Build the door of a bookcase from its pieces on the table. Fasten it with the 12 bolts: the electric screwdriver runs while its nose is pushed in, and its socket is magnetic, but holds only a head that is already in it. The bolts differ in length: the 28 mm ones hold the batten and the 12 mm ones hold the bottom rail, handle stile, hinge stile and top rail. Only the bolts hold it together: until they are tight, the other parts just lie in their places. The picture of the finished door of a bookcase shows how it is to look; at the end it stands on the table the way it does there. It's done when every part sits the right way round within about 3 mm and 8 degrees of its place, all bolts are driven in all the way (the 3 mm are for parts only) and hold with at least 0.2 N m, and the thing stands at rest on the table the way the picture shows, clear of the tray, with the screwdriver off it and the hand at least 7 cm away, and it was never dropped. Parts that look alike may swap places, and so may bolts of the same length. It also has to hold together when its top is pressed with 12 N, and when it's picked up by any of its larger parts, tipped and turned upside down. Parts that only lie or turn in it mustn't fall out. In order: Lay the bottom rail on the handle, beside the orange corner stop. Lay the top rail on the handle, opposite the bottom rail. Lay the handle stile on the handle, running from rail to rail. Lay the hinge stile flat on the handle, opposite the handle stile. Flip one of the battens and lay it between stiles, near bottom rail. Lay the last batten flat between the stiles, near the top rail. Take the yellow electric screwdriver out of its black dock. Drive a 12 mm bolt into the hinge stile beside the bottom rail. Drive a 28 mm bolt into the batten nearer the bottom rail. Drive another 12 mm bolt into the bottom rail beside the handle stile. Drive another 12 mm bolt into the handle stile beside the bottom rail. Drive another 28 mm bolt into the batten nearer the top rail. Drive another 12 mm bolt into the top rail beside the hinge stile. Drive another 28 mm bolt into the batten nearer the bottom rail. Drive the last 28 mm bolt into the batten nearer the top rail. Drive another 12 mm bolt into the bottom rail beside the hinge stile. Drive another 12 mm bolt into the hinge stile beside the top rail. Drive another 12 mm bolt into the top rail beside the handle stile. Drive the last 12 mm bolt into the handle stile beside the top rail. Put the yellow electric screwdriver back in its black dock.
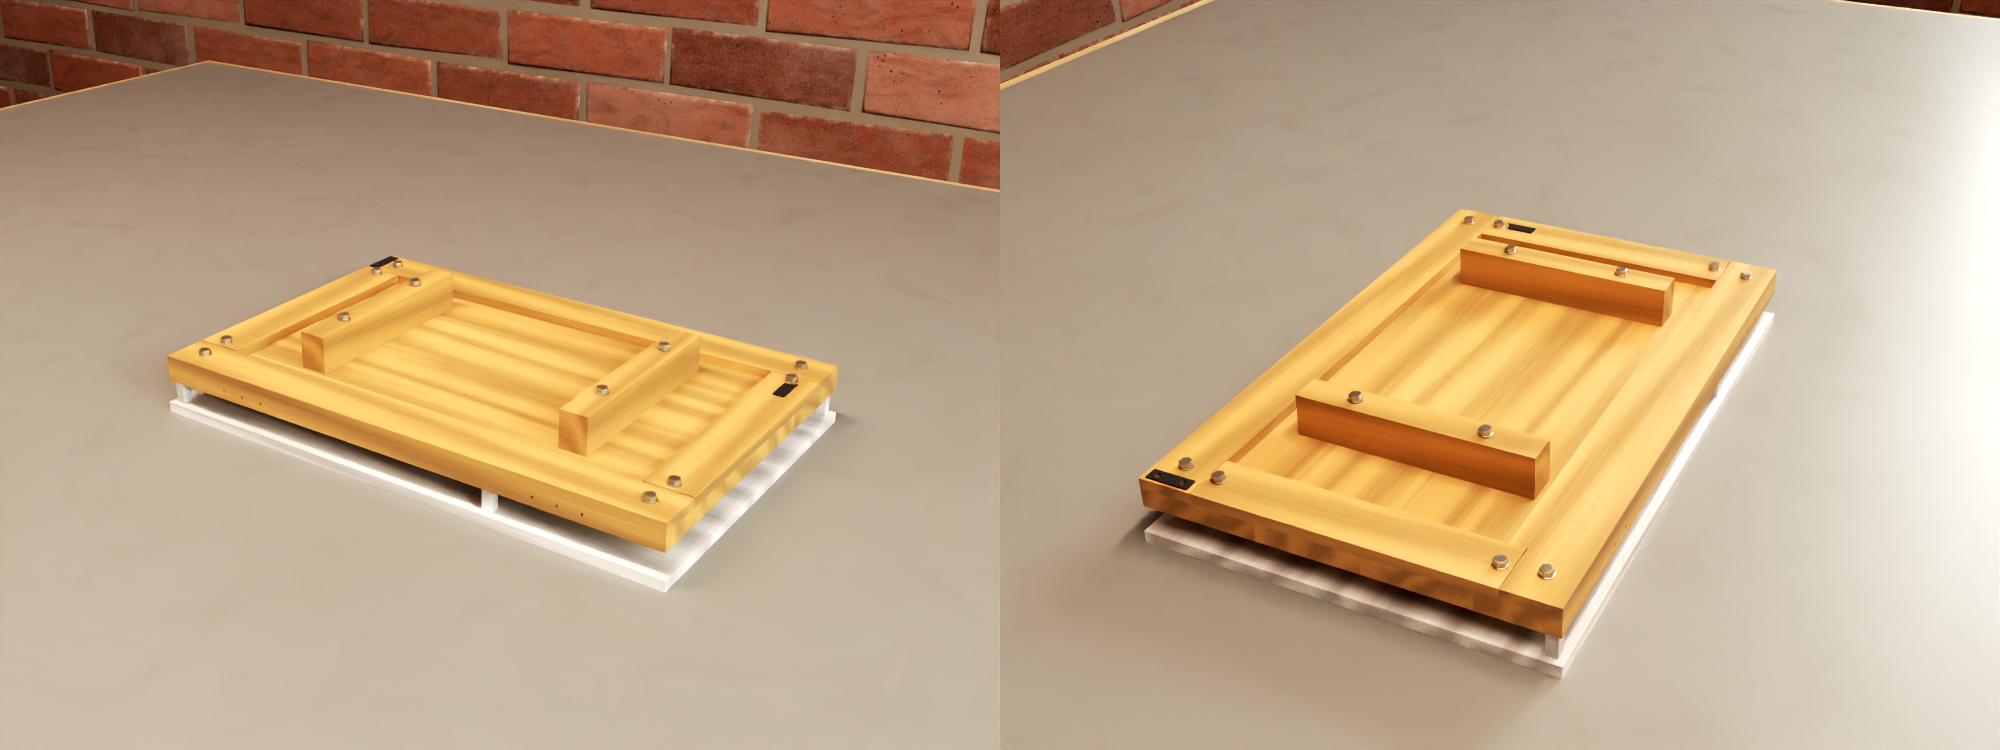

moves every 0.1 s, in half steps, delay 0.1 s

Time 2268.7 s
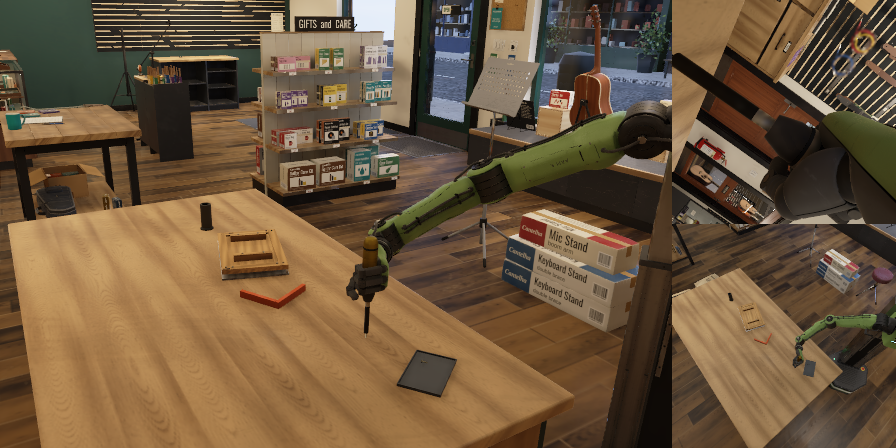C521 R508632516417504445555505417000t535565602i520539566m505538566r490536560e596594581

hold
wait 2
Rm501508494
R502498499 B500500503
R504496490 B500500509
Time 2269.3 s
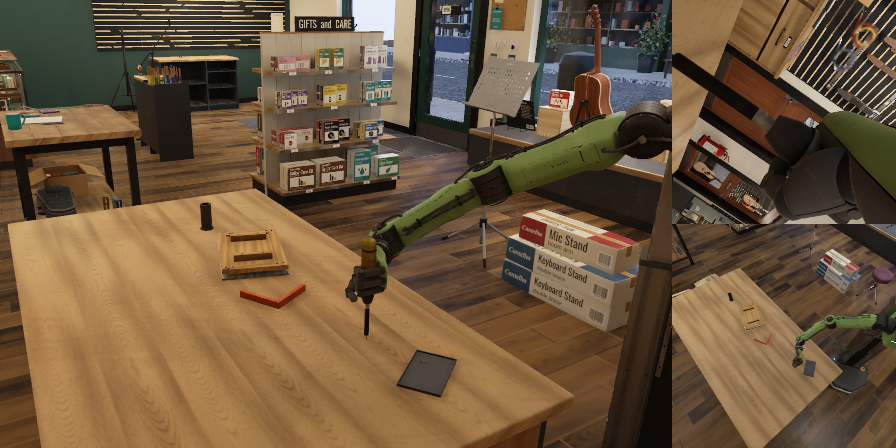C521 R508633516416504446554504416000t535565602i520539566m506538566r490536560e597595580

R511494474501498497500m500508494 B500500519
R519492457 B500500529
R524490449500496500500 B500500539
R528488447500494500500 B500500548
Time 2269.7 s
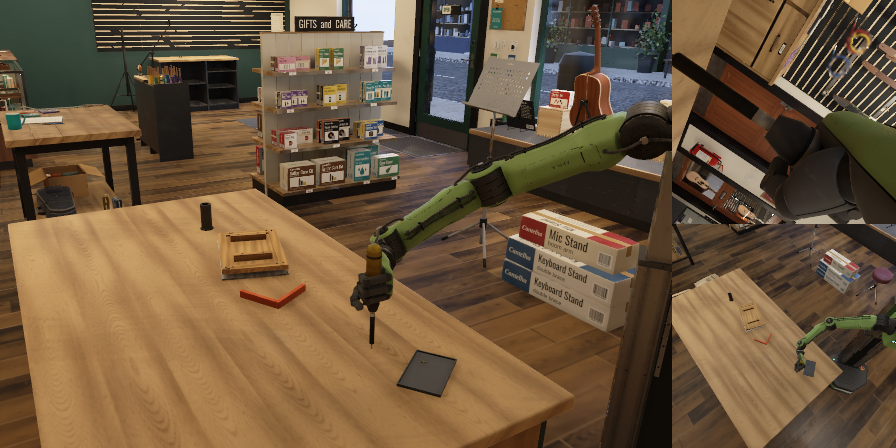C521 R511632502419505441559504419000t535565602i520539566m506538566r490536560e595595575

R530488453 B500500556
R531488459499496498500m499508494 B500500562
R531490466497496499500 B500500569
R530490473 B500500574
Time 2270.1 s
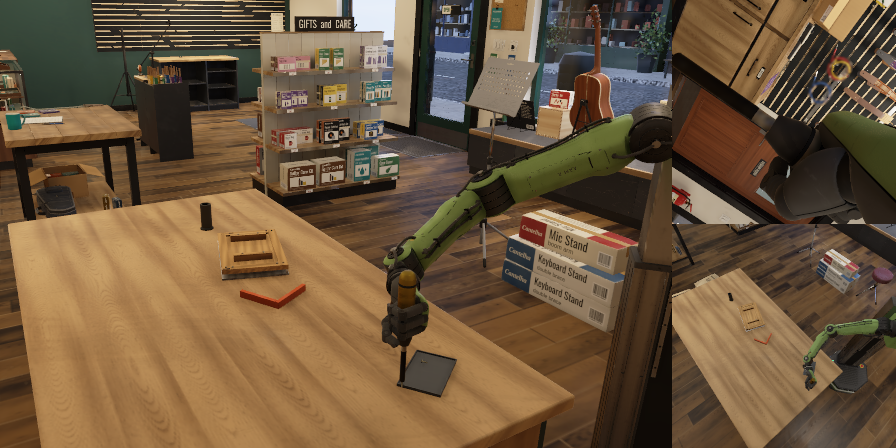C521 R526630463432504427573504432000t535565602i520539566m506538566r490536559e591595558

R528490478500496500500 B500500579
R525490483 B500500582
R521492487 B500500584
R514492492 B500500585
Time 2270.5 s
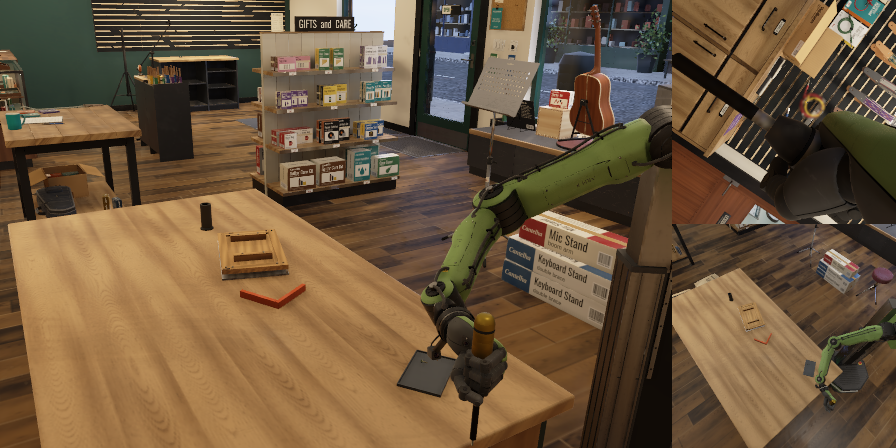C521 R553629420452503413587503452000t535565602i520539566m505538566r490536559e589596531

R510496498499498498500 B500500585
B500500583
R501498502500500500500m500508495 B500500581
R494500502i501508492 B500500578
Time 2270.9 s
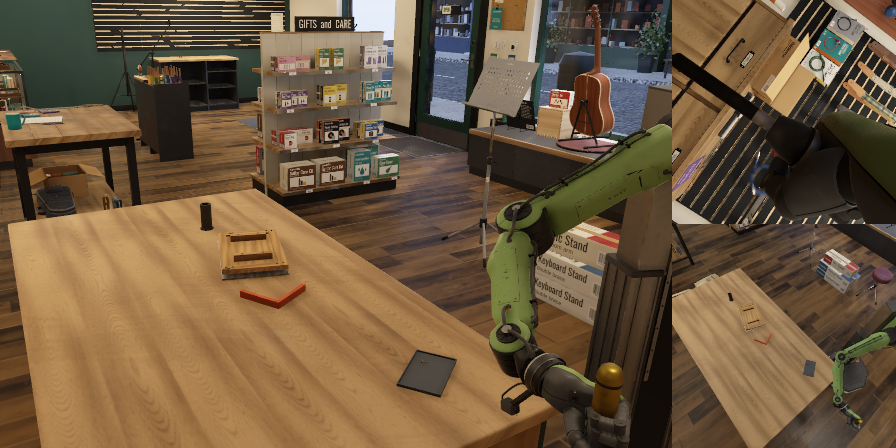C521 R588628386475503403597503475000t535565602i520539566m505538566r490536559e594596503

R489502505 B500500573
R481502506503502501500 B500500567
R472502505 B500500560
R467504505503502501500 B500500553
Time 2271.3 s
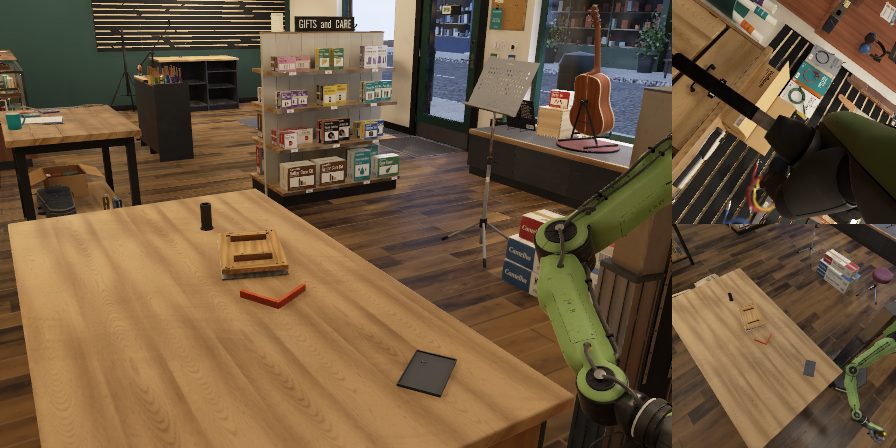C521 R621629364495503400600503496000t535565602i520539566m505538566r490536559e604596479

R461506505502504499500 B500500544
R456506503503504501500 B500500536
R451506503503504501500 B500500526
R448506504503504501500 B500500516
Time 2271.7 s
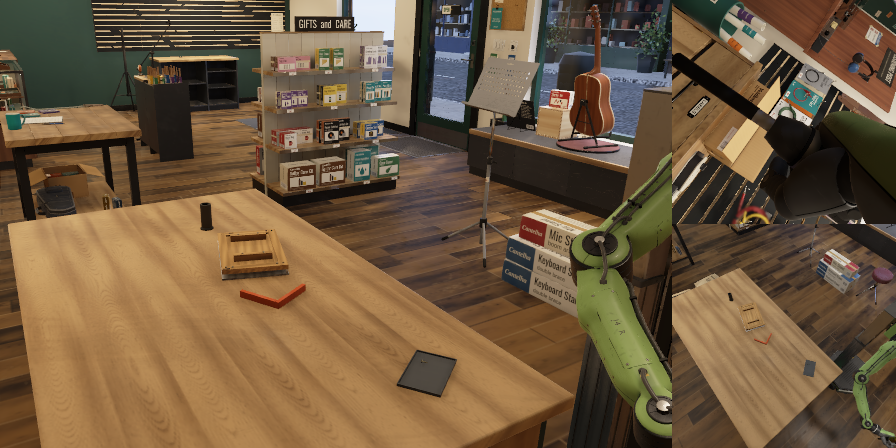C521 R637630353507504400600504507000t535565602i520539566m505538566r490536559e613596465

R442506506502504499500 B500500507
R443506508502504499500 B497500501
R456506507502504499500 B493500499
R472502505 B487500499
